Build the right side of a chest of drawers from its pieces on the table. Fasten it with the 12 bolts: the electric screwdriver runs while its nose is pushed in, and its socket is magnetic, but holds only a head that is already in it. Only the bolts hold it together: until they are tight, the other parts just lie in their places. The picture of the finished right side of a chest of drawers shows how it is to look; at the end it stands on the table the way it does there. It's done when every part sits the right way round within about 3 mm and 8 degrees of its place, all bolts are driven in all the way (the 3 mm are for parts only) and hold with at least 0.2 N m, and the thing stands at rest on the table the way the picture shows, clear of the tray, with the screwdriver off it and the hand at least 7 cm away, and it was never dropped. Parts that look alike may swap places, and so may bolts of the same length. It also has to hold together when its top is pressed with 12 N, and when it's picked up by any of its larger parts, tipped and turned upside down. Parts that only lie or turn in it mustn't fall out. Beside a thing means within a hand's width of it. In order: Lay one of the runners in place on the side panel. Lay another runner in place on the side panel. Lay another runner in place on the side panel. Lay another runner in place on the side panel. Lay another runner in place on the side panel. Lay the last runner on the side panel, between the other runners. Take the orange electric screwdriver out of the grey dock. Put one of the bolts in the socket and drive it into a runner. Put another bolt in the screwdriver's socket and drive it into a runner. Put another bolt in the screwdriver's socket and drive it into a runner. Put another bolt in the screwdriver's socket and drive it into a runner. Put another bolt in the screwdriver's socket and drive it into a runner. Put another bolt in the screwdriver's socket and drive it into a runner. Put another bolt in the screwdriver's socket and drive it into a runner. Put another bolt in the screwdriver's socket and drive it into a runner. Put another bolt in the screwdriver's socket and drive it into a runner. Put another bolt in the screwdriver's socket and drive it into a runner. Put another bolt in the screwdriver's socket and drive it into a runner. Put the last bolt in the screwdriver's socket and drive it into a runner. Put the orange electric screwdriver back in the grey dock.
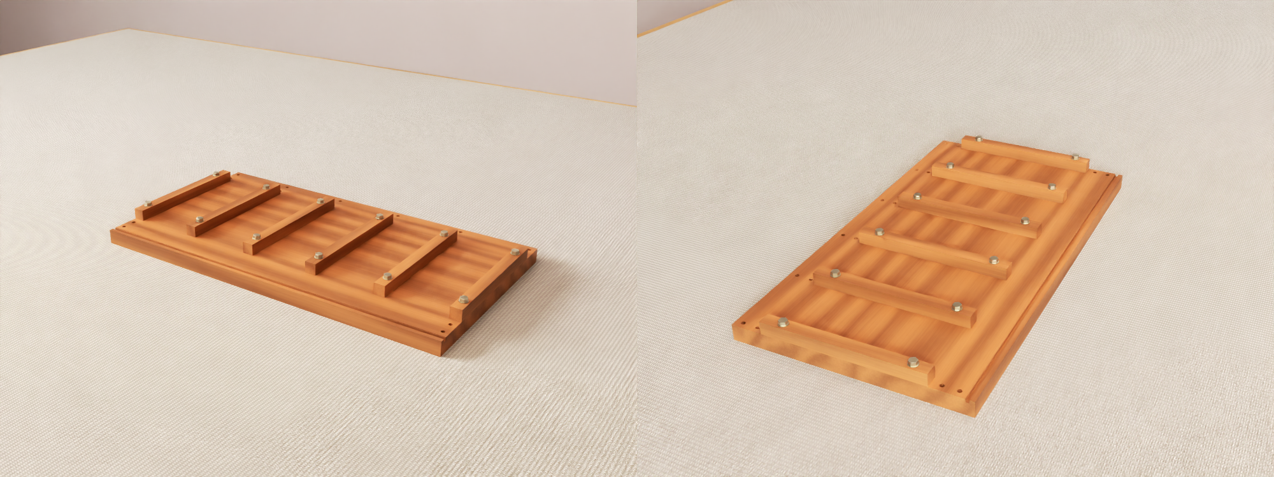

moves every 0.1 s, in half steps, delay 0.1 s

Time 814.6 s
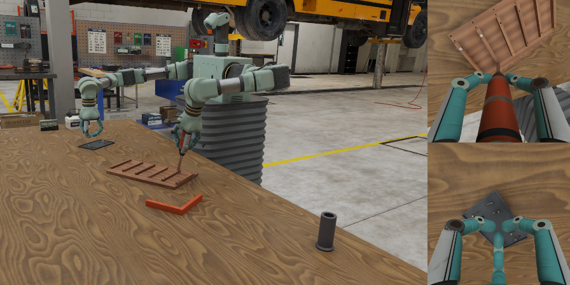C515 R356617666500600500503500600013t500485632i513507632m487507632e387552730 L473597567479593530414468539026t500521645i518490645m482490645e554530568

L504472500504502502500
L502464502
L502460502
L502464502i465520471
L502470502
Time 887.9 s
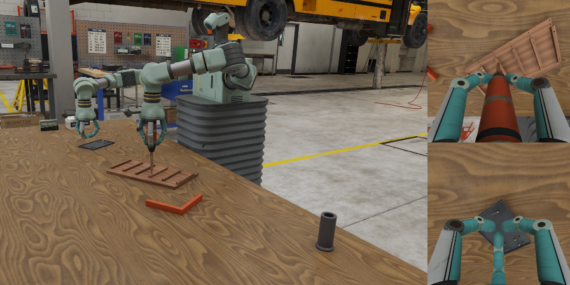C515 R353617661500600500503500600014t500485632i513507632m487507632e389552723 L445592563498600500411498545026t500521645i518490645m482490645e514515571

L502506504
L502504502
hold
hold
hold
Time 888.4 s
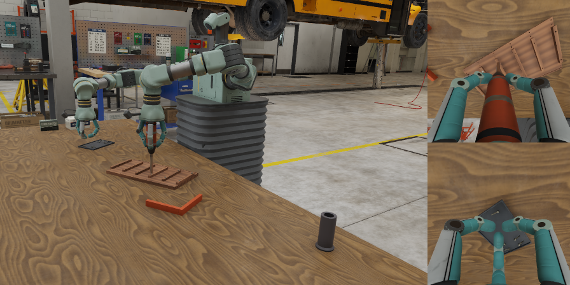C515 R353617661500600500503500600014t500485632i513507632m487507632e389552723 L445594563498600500411498545026t500521645i518490645m482490645e514515571

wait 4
L502496504
L502494504
L502492504
hold
hold
L502496504
hold
hold
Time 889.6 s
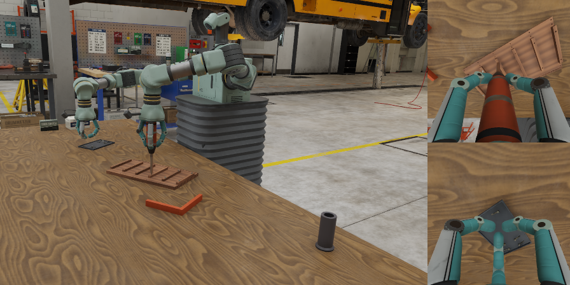C515 R353617661500600500503500600014t500485632i513507632m487507632e389552723 L445594563498600500411498545026t500521645i518490645m482490645e514515571

hold
hold
hold
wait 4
L502500504
L502504504
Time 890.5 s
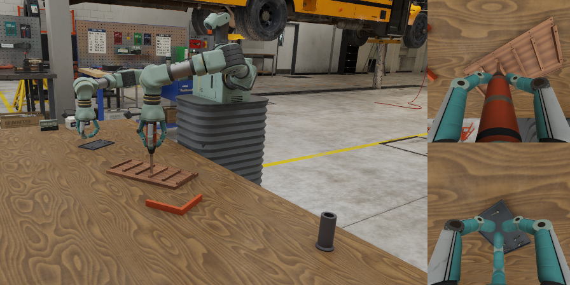C515 R353617661500600500503500600014t500485632i513507632m487507632e389552723 L445594563498600500411498545026t500521645i518490645m482490645e514515571

L502508504
L502510504
L502512504
hold
hold
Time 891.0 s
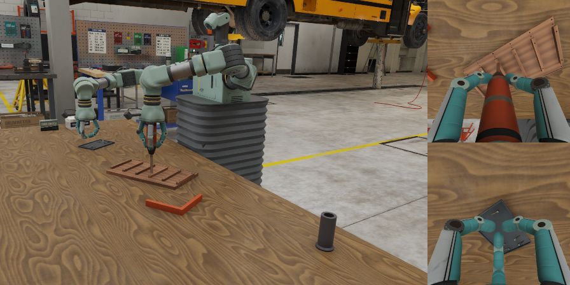C515 R353617661500600500503500600014t500485632i513507632m487507632e389552723 L445595563498600499411498545026t500521645i518490645m482490645e514516571

hold
hold
hold
L504506502
L504508502
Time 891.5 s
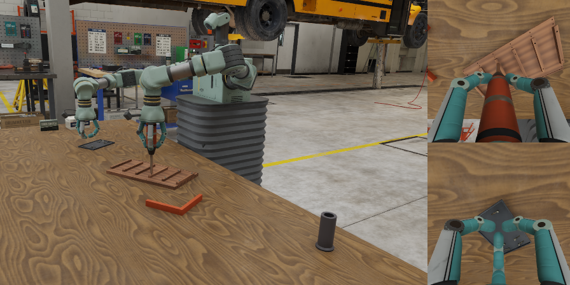C515 R353617661500600500503500600014t500485632i513507632m487507632e389552722 L445595563498600499411499545026t500521645i518490645m482490645e513516571

hold
hold
hold
L502508502
hold
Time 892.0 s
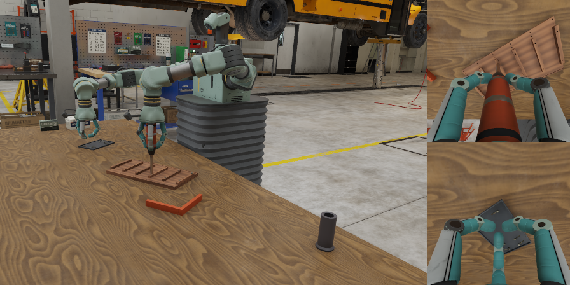C515 R353617661500600500503500600014t500485632i513507632m487507632e389552722 L445596563498600499411499545026t500521645i518490645m482490645e514516571

hold
hold
hold
hold
hold
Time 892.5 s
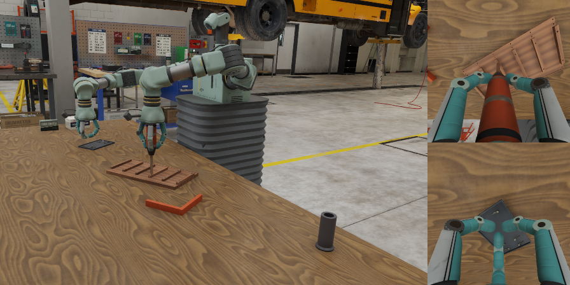C515 R353617661500600500503500600014t500485632i513507632m487507632e389552722 L445596563498600499411499545026t500521645i518490645m482490645e513516571

L504506504
hold
Li464520469
L502506502
hold
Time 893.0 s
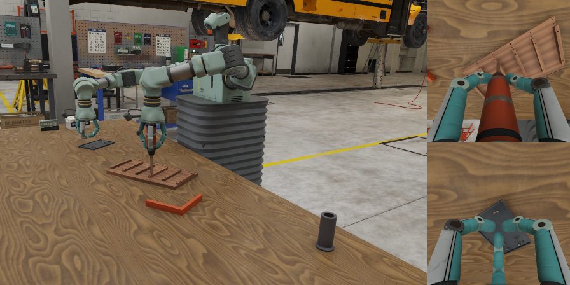C515 R353617661500600500503500600014t500485632i513507632m487507632e389552722 L445596563498600499411499545026t500521645i518490645m482490645e513516571

L502508502
hold
hold
hold
hold
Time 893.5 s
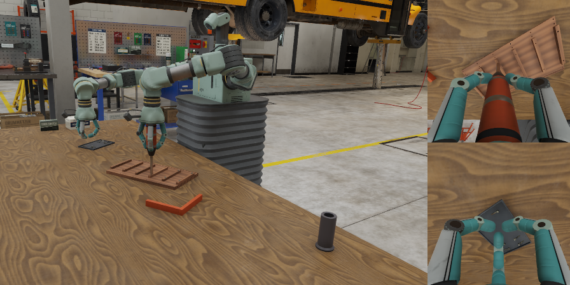C515 R353617661500600500503500600014t500485632i513507632m487507632e389552722 L445596563498600499411499545026t500521645i518490645m482490645e513517571

hold
hold
hold
hold
L502508502
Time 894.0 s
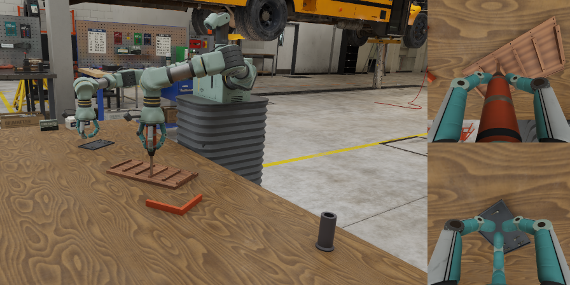C515 R353617661500600500503500600014t500485632i513507632m487507632e389552722 L445596563498600499411499545026t500521645i518490645m482490645e513517571

hold
hold
hold
hold
hold
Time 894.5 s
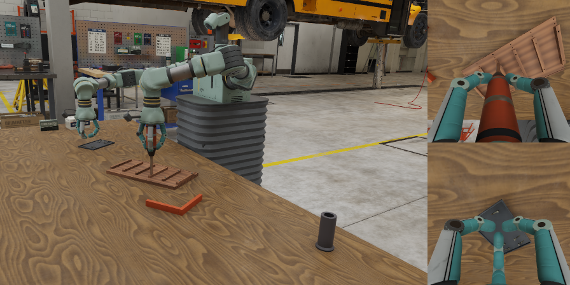C515 R353617661500600500503500600014t500485632i513507632m487507632e389552722 L445597563498600499411499545026t500521645i518490645m482490645e513517571

hold
hold
L504506504
Lm538516469
hold
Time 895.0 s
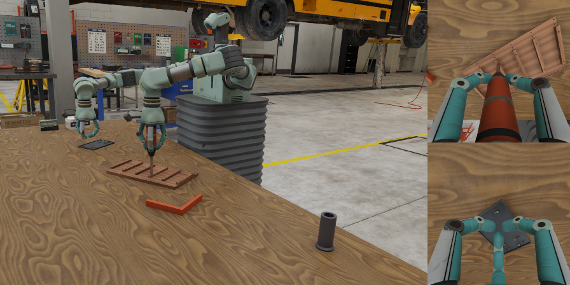C515 R353617661500600500503500600014t500485632i513507632m487507632e389552722 L445597563498600499411499545026t500521645i518490645m482490645e513517571

hold
hold
hold
hold
hold
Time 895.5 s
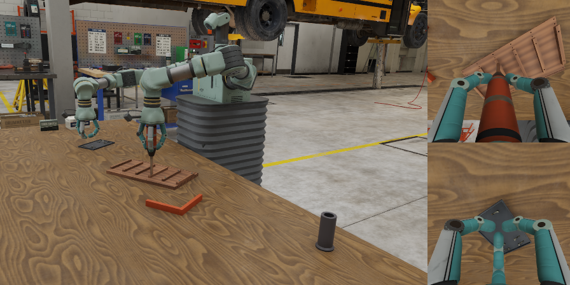C515 R353617661500600500503500600014t500485632i513507632m487507632e389552722 L445597563498600499411499545026t500521645i518490645m482490645e513517571

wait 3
L502504502
L502498504
L504492502
L504490500504500502500
L508492497508500505500
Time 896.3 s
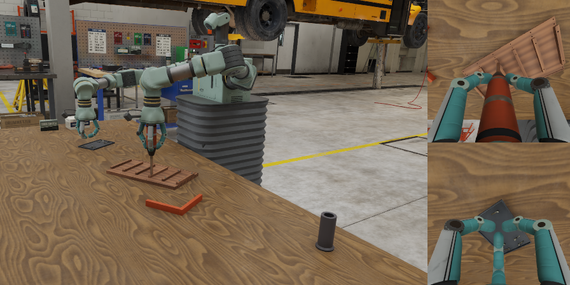C515 R353617661500600500503500600014t500485632i513507632m487507632e389552722 L445596563498600499411499545026t500521645i518490645m482490645e513517571

L511496491513500507500
L513496487517500512500
L516498483519500512500
L516498483521500514500
L516500481523500514500
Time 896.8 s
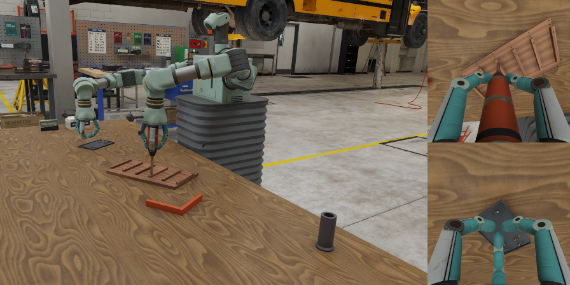C515 R353617661500600500503500600014t500485632i513507632m487507632e389552723 L446596561492599508411489544026t500521645i518490645m482490645e518519569

L516500481523500514500
L516502481523500514500
L516502481521500514500
L516500483521500514500
L513500485519500512500
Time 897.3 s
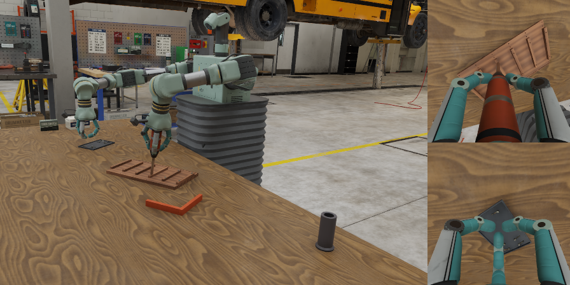C515 R353617661500600500503500600014t500485632i513507632m487507632e389552723 L449596557483596522413475542026t500521645i518490645m482490645e524524567

L511498489515500509500
L509494493513502507500
L508488495509502507500
L506482499
L504470500504500504500
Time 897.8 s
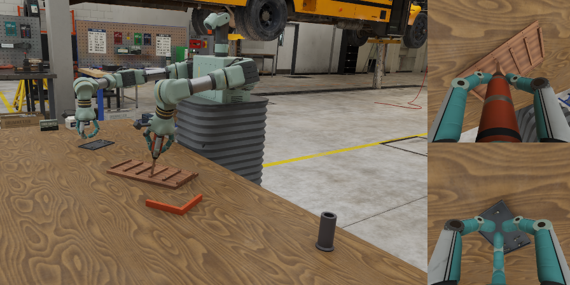C515 R353617661500600500503500600014t500485632i513507632m487507632e389552723 L450597555478592531415466539026t500521645i518490645m482490645e526528566

L502466502
L502462502
L500462502
L502468502
L502474504
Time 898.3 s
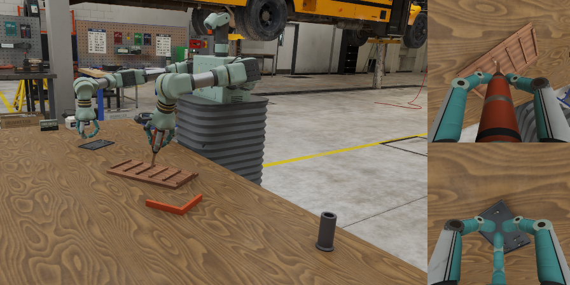C515 R353617661500600500503500600014t500485632i513507632m487507632e389552723 L451591554476592533415464539026t500521645i518490645m482490645e528526567

hold
hold
hold
hold
hold
hold
hold
hold
hold
hold
hold
hold
hold
hold
hold
hold
hold
hold
hold
hold
hold
hold
hold
hold
hold
hold
hold
hold
hold
hold
hold
hold
hold
hold
hold
Li464520470
hold
hold
hold
hold
hold
hold
hold
hold
hold
hold
hold
hold
hold
Lm538517470
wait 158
Lt500473484
hold
hold
hold
hold
hold
hold
hold
hold
hold
hold
hold
hold
hold
hold
hold
hold
hold
hold
hold
hold
hold
hold
R502498502
R500502502
R498510500500498500500
R492524497500496500500
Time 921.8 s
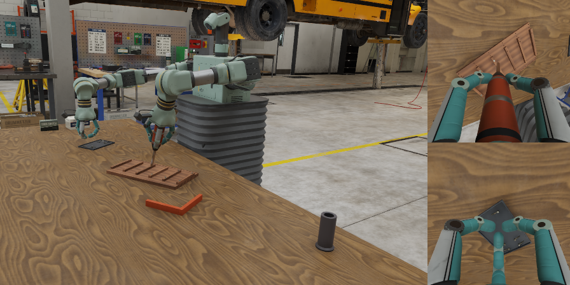C515 R353617661500600500503500600014t500485632i513507632m487507632e389552722 L451589554476592533415464539026t500521645i518490645m482490645e528525567

R488536495
R484542497500496500500
R488540497500496502500
R494530499
R498520502
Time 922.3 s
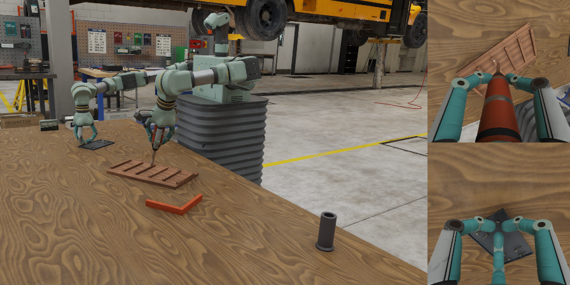C515 R351623660500600501500499600014t500485632i513507632m487507632e391555718 L451589554476592533415464539026t500521645i518490645m482490645e528525567

R500510502
Rt500501500i499500500m501500500
Rt500503499i497498498m504498498
Rt500504498i494497496m506497496
Rt500505498i493496496m507496496
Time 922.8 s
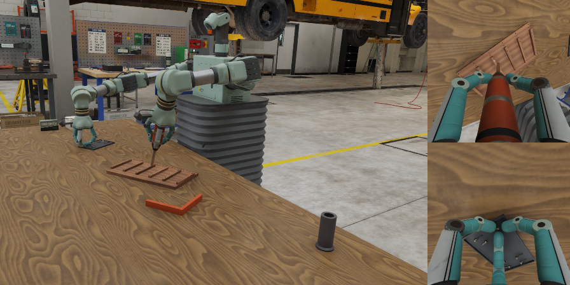C515 R350627659499600500499500600012t500486632i512507632m488507632e392557716 L451589554476592532415464539026t500521645i518490645m482490645e528525567

Rt500504498m505497497
Rt500503499
Rt500502500i496498499m504499499
Rt500502499
Rt500503499i496498498m504498498
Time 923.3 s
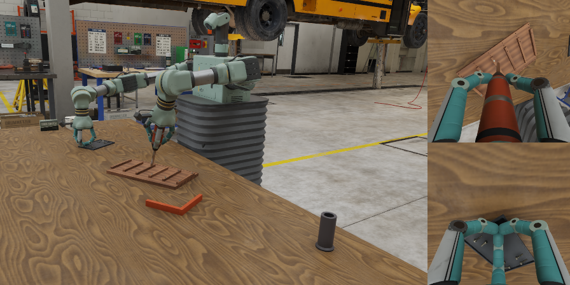C515 R350627659500600501499499600001t500491630i507504629m493503629e392557716 L451589554476592533415464539026t500521645i518490645m482490645e528525567

Ri496498497m504498498
Rt500499501i501501501m499501502
Rt500498502i502501502m498502503
R504498504t500501500i499500500m501500500
R505498506t500503499i496498498m502499499
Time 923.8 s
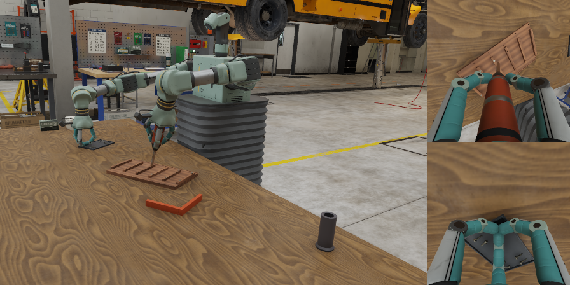C515 R350627659499600501499499600000t500491631i507504630m494503630e392557716 L451589554476592533415464539026t500521645i518490645m482490645e528525567

Rt500504498m503498498
R502496504i495497497m504498498
Rt500504498i495497497
Rm505497498
Ri495497497
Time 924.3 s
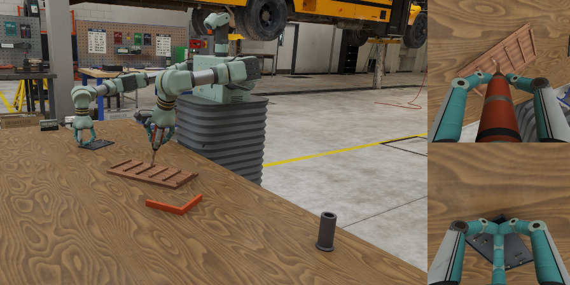C515 R350627660500600501499499600000t500492631i507503631m494504630e391557717 L451589554476592533415464539026t500521645i518490645m482490645e528525567

R502498502
Rt500504498i494497496
Rm505497497
R505500508
R509500515
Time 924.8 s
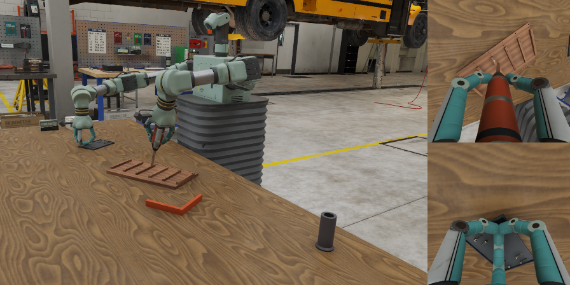C515 R350627659500600501499499600000t500492631i506503631m494503630e392557716 L451589554476592533415464539026t500521645i518490645m482490645e528525567

R510502521
R512502523t500502499i497499498m503499499
R512502523
R512502525
R512502523
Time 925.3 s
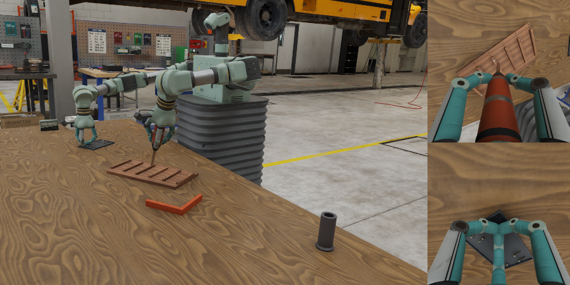C515 R351627662499600500499500600000t500492632i507504631m494504630e390557721 L451589554476592533415464539026t500521645i518490645m482490645e528525567

R512502523
R512502523
R512502523
R510502519
Rt500502499i497498498m502499499
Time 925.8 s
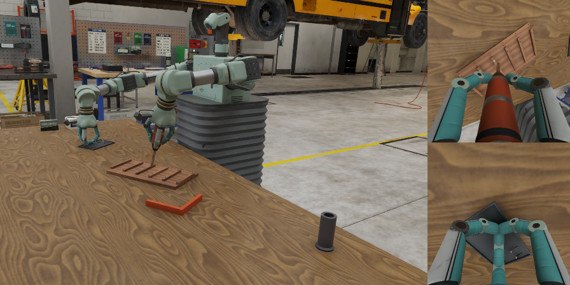C515 R353627665499600500499500600000t500492632i507504631m494504631e389557727 L451589554476592533415464539026t500521645i518490645m482490645e528525567

R503502508500500498500t500501500i499500500m500500501
Rt500497501i502502501m497502501
Rt500493501i506504501m493504502
Rm494503501
R502500504
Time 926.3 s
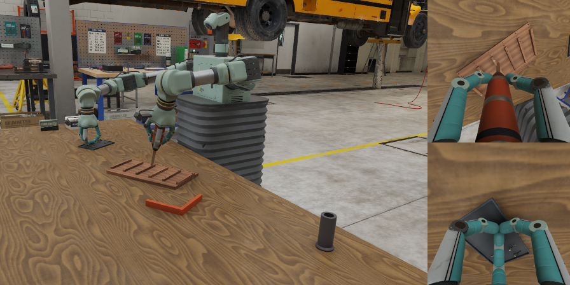C515 R354627667500600500499500600004t500490631i509505632m491505632e388557728 L451589554476592533415464539026t500521645i518490645m482490645e528525567

hold
R504498504
R502494504t500498502
R502488502500504500500t500498502i501500501
R502480502500512500500
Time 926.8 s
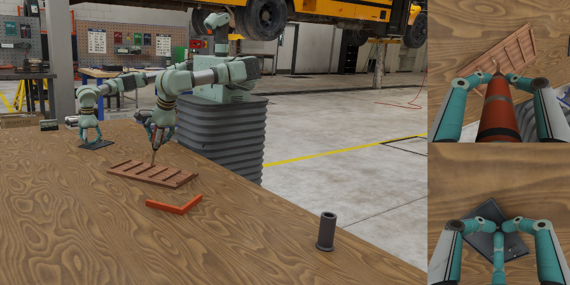C515 R354627667500600500499500600013t500486632i513508632m487507632e388557728 L451589554476592533415464539026t500521645i518490645m482490645e528525567

R506476499500536500500
R510478497498566500500
R512482495500592502500t500500499
R515486493500610502500
R515488493500616500500
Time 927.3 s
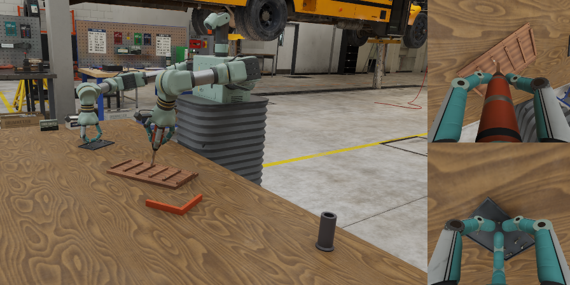C515 R355624666500600500527500596014t500485633i513508633m487507632e388556729 L451589554476592533415464539026t500521645i518490645m482490645e528525567

R515490491500614500500
R512492495500594500500
R508494497500566500500e507516489
R506496501500538500500
hold
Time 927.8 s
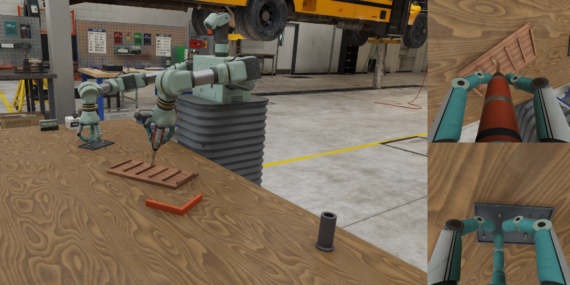C515 R357622664500600500582500557014t500485632i513508633m487507632e388558728 L451589554476592533415464539026t500521645i518490645m482490645e528525567

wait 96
Li464520471
hold
hold
hold
hold
hold
hold
hold
hold
hold
hold
hold
hold
hold
hold
hold
hold
hold
hold
hold
hold
hold
hold
hold
hold
hold
hold
hold
hold
hold
hold
hold
hold
hold
hold
hold
hold
hold
hold
R502496502498502500500
R502496502498508500500
R500494502500522500500
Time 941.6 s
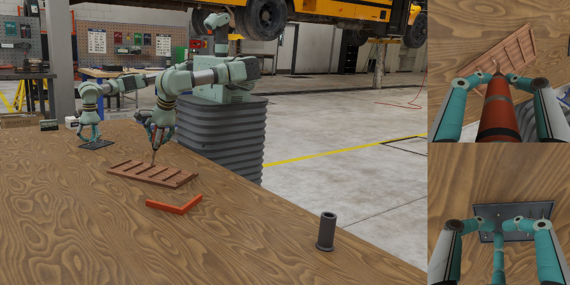C515 R357622664500600500586500551014t500485632i513508633m487507632e389560728 L451589554476592533415464539026t500521645i518490645m482490645e528525567

R498492502500540500500
R496488500500566500500
R494484497500590500500
R492482497500608500500e504496480
R492482495500618500500
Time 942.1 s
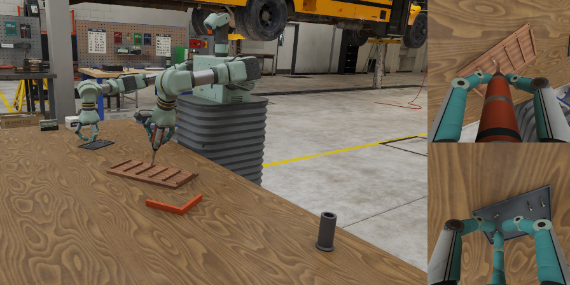C515 R356621664500600500597500523014t500485632i513508633m487507632e389560727 L451589554476592533415464539026t500521645i518490645m482490645e528525567

R492482495500620500500e502486478
R492482495500618500500
R492484497500602502500e504484480
R494486499500584500500
R498490502500558500500
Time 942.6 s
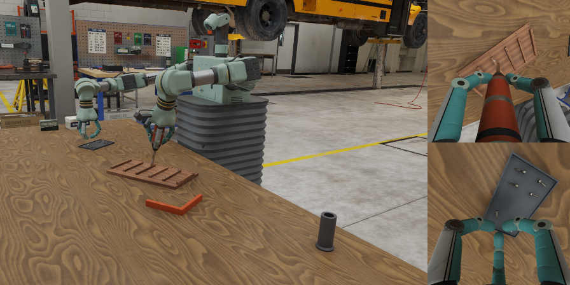C515 R354618662500600500582500443014t500485632i513508633m487507632e389558724 L451589554477592532415464539026t500521645i518490645m482490645e528525567

R500494502500534500500
R502496502500516500500
hold
hold
hold
